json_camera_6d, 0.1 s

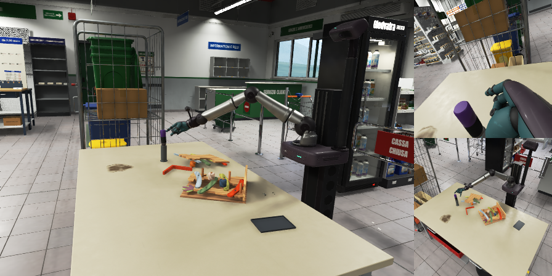R -244 -36 1876, -78 59 -18, -38 -22 90, 71, tips 15 -12 123, 15 105 124, 6 44 74, -10 40 67, -22 39 59. Base. Camera 573, 3 -98 -22
{"arm": {"position": [-0.244, -0.036, 1.876], "rotation": [-0.493, -0.774, -0.397, -0.378, -0.220, 0.899], "gripper": 0.071, "thumb": [0.015, -0.012, 0.123], "index": [0.015, 0.105, 0.124], "middle": [0.006, 0.044, 0.074], "ring": [-0.010, 0.040, 0.067], "little": [-0.022, 0.039, 0.059]}, "base": [0.000, 0.000, 0.000]}

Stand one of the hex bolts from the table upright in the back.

{"arm": {"position": [-0.239, -0.039, 1.870], "rotation": [-0.488, -0.757, -0.434, -0.402, -0.246, 0.882], "gripper": 0.055, "thumb": [0.015, 0.001, 0.125], "index": [0.015, 0.093, 0.126], "middle": [0.006, 0.044, 0.075], "ring": [-0.010, 0.040, 0.067], "little": [-0.021, 0.039, 0.059]}, "base": [0.000, 0.000, 0.000]}
